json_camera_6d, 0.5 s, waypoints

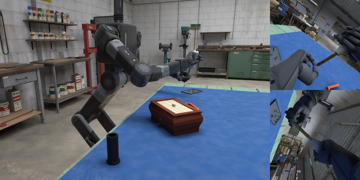R 428 -187 1324, 96 -1 27, -24 -49 84, 0, tips 17 63 117, 20 79 126, 4 45 123, -12 60 120, -28 86 110. L 360 -76 1409, 19 52 -83, -98 5 -19, 0, tips 18 -41 106, 19 -54 107, 7 -45 63, -10 -43 56, -22 -42 51. Base. Camera 401, -1 -97 -24
{"right": {"position": [0.428, -0.187, 1.324], "rotation": [-0.126, 0.870, 0.477, -0.239, -0.493, 0.837], "gripper": 0.000, "thumb": [0.017, 0.063, 0.117], "index": [0.020, 0.079, 0.126], "middle": [0.004, 0.045, 0.123], "ring": [-0.012, 0.060, 0.120], "little": [-0.028, 0.086, 0.110]}, "left": {"position": [0.360, -0.076, 1.409], "rotation": [0.058, -0.850, -0.523, -0.981, 0.049, -0.189], "gripper": 0.000, "thumb": [0.018, -0.041, 0.106], "index": [0.019, -0.054, 0.107], "middle": [0.007, -0.045, 0.063], "ring": [-0.010, -0.043, 0.056], "little": [-0.022, -0.042, 0.051]}, "base": [0.000, 0.000, 0.000]}

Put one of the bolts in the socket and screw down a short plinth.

{"right": {"position": [0.428, -0.187, 1.325], "rotation": [-0.128, 0.870, 0.476, -0.236, -0.493, 0.837], "gripper": 0.000, "thumb": [0.020, 0.088, 0.100], "index": [0.019, 0.074, 0.126], "middle": [0.005, 0.035, 0.118], "ring": [-0.012, 0.060, 0.120], "little": [-0.027, 0.086, 0.110]}, "left": {"position": [0.361, -0.086, 1.402], "rotation": [0.055, -0.851, -0.522, -0.981, 0.052, -0.188], "gripper": 0.000, "thumb": [0.020, -0.055, 0.098], "index": [0.023, -0.037, 0.092], "middle": [0.007, -0.045, 0.063], "ring": [-0.010, -0.043, 0.056], "little": [-0.022, -0.042, 0.051]}, "base": [0.000, 0.000, 0.000]}
